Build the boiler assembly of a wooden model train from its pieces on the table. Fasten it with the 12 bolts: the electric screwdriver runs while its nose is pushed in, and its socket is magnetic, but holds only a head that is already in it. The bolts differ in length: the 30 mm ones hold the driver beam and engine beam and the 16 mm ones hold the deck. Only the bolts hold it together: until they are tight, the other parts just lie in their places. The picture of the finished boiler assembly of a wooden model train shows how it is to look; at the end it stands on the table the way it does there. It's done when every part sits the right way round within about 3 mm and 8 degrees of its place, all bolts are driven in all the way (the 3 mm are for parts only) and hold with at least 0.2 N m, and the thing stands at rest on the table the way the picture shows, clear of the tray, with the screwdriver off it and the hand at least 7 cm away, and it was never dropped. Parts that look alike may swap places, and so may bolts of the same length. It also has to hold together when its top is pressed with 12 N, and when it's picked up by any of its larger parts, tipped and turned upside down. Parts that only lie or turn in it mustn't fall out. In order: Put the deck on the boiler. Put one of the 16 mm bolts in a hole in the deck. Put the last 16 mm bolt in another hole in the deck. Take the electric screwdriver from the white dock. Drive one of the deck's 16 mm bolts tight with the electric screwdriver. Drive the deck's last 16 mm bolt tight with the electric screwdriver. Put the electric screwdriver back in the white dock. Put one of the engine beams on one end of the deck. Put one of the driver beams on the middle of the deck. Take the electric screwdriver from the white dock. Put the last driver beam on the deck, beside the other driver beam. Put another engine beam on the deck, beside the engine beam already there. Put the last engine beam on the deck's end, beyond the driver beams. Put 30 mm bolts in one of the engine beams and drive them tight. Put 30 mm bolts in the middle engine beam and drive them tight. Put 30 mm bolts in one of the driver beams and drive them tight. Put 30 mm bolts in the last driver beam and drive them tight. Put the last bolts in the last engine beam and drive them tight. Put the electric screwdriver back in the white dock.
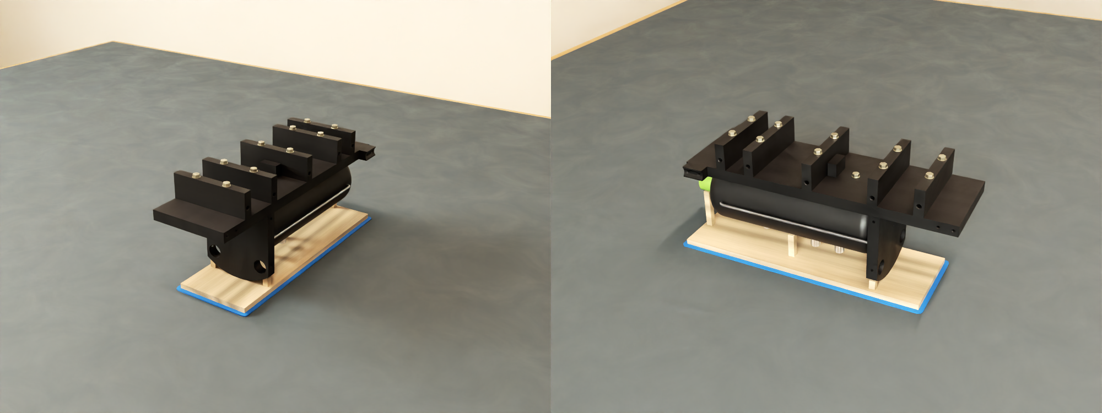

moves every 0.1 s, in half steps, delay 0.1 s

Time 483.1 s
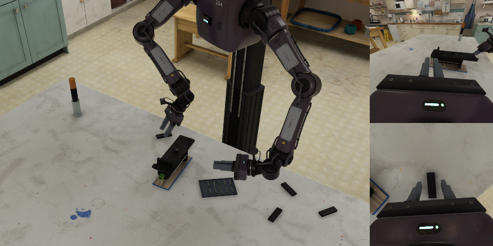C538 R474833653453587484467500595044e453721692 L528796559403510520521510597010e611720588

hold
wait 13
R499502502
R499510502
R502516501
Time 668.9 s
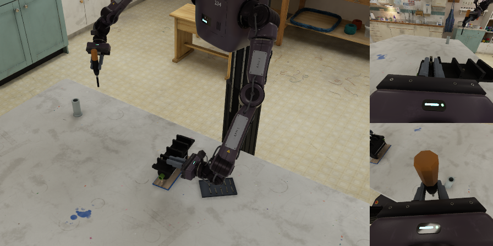C538 R389780711492564424401500511028e455684783 L483807577411506545545502589012e563735590

hold
hold
hold
hold
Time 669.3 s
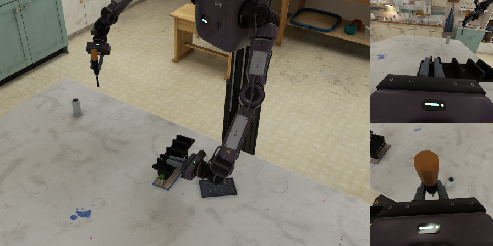C538 R389780711492564424401500511028e455684783 L483807577411506545545502589012e563736590

hold
hold
hold
hold
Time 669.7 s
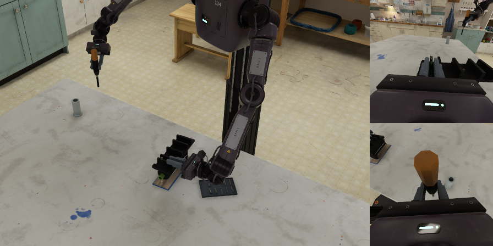C538 R389780711492564424401500511028e455684783 L483807577411506545545502589012e563736590

hold
hold
hold
hold
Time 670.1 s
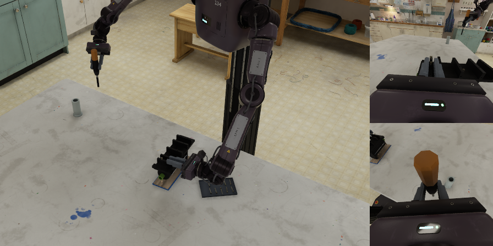C538 R389780711492564424401500511028e455684783 L483807577411506545545502589012e563736590

hold
hold
hold
hold
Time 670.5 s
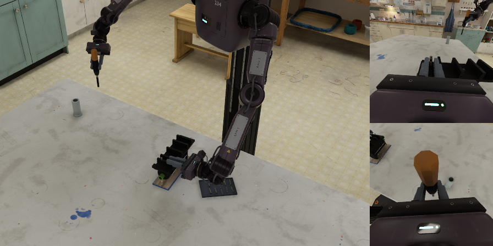C538 R389780711492564424401500511028e455684783 L483807577411506545545502589012e563736590

hold
hold
hold
hold
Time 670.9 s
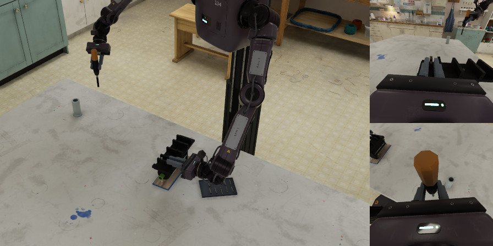C538 R389780711492564424401500511028e455684783 L483807577411506545545502589012e563735590

hold
hold
hold
hold
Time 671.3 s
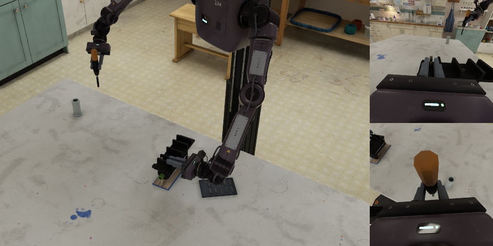C538 R389780711492564424401500511028e455684783 L483807577411506545545502589012e563736590

hold
hold
hold
hold
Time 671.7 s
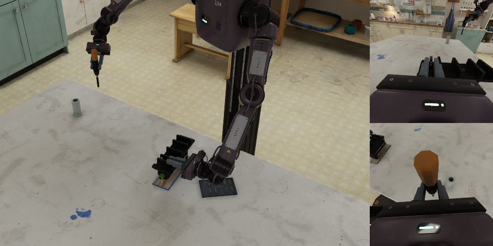C538 R389780711492564424401500511028e455684783 L483807577411506545545502589012e563736590

hold
hold
hold
hold
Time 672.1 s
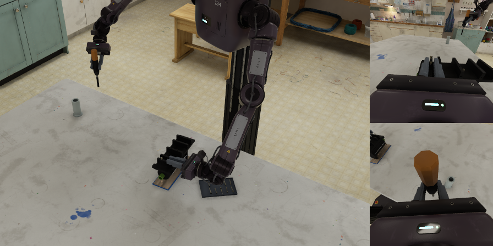C538 R389780711492564424401500511028e455684783 L483807577411506545545502589012e563736590

hold
hold
hold
hold
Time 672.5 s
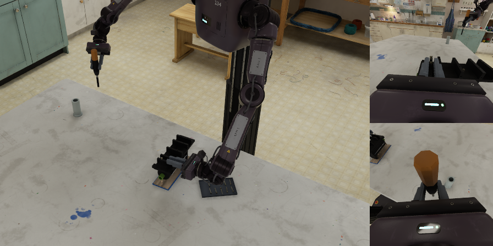C538 R389780711492564424401500511028e455684783 L483807577411506545545502589012e563736590

hold
hold
hold
hold
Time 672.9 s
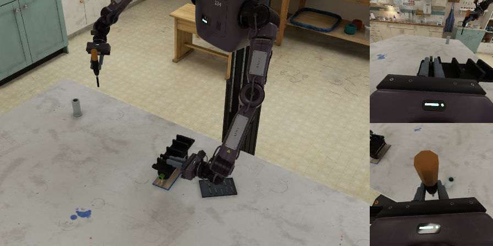C538 R389780711492564424401500511028e455684783 L483807577411506545545502589012e563736590

hold
hold
hold
hold
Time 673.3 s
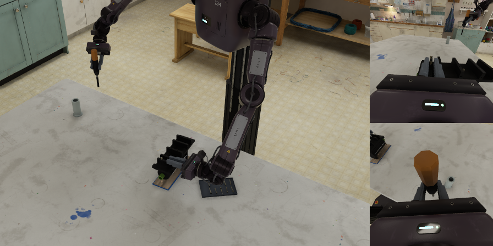C538 R389780711492564424401500511028e455684783 L483807577411506545545502589012e563736590

hold
hold
hold
hold
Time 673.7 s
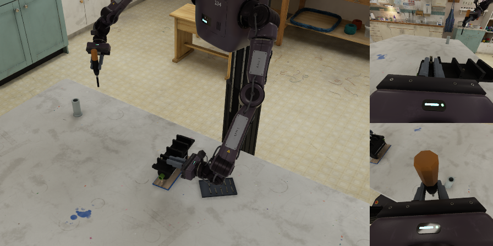C538 R389780711492564424401500511028e455684783 L483807577411506545545502589012e563736590

hold
hold
hold
hold
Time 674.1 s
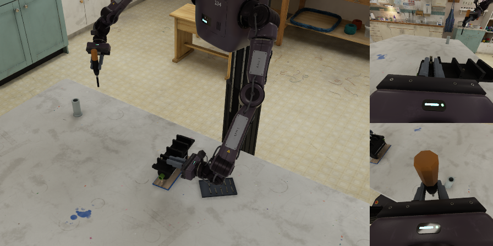C538 R389780711492564424401500511028e455684783 L483807577411506545545502589012e563736590

hold
hold
hold
hold
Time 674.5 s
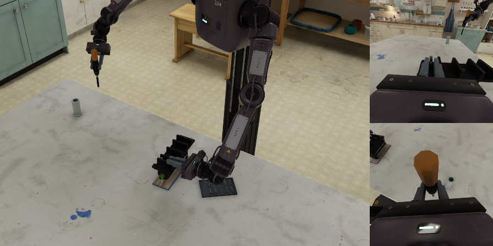C538 R389780711492564424401500511028e455684783 L483807577411506545545502589012e563736590

hold
hold
hold
hold
